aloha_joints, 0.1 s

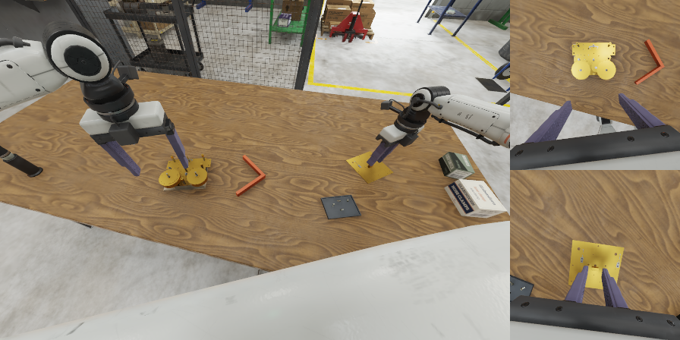R joints 67 67 -81 64 -93 75 -15, 464 -560 43, 0 0 -100, 19 -98 0, 32. L joints 92 39 -86 102 92 -95 -118, 459 167 209, 0 0 -100, 0 -100 0, 110. Torso joints 368. Base. Head -12 54. Camera 142 -15 567, 58 -12 -81, -21 -98 0
[1.603, 0.687, -1.500, 1.773, 1.612, -1.656, -2.054, 0.86, 1.163, 1.176, -1.411, 1.113, -1.615, 1.308, -0.263, 0.25, 0.368, 0.000, 0.000, 0.000, -0.208, 0.941]

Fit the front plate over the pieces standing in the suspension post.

[1.603, 0.686, -1.500, 1.773, 1.612, -1.656, -2.054, 0.86, 1.156, 1.174, -1.412, 1.110, -1.614, 1.299, -0.264, 0.25, 0.368, 0.000, 0.000, 0.000, -0.208, 0.942]
